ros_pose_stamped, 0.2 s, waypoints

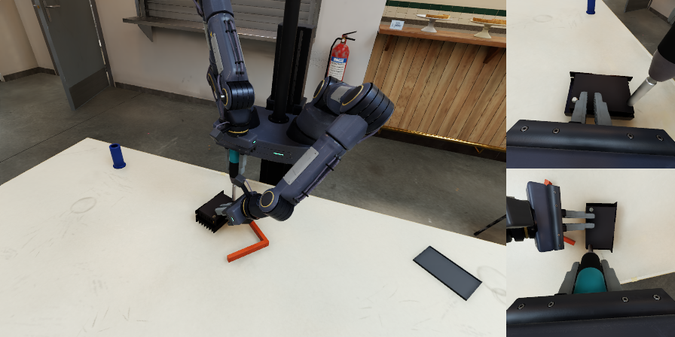R 397 -25 939, 2 0 -100, -19 -98 0, 33. L 466 -38 822, -24 -79 -57, -96 29 0, 11. Base. Camera 1037 223 1420, -78 -24 -57, -33 94 6
right_pose: {position: {x: 0.3966, y: -0.0247, z: 0.9394}, orientation: {x: 0.996, y: -0.094, z: 0.011, w: 0.001}}
right_gripper: {position: 0.0333}
left_pose: {position: {x: 0.4657, y: -0.0384, z: 0.8222}, orientation: {x: 0.526, y: -0.713, z: 0.277, w: 0.371}}
left_gripper: {position: 0.0108}
base: {forward: 0.0000, left: 0.0000, turn_left: 0.000}

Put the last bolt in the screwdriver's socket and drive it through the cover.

right_pose: {position: {x: 0.3965, y: -0.0245, z: 0.9369}, orientation: {x: 0.996, y: -0.094, z: 0.011, w: 0.000}}
right_gripper: {position: 0.0002}
left_pose: {position: {x: 0.4655, y: -0.0379, z: 0.8187}, orientation: {x: 0.528, y: -0.715, z: 0.274, w: 0.368}}
base: {forward: 0.0000, left: 0.0001, turn_left: 0.000}
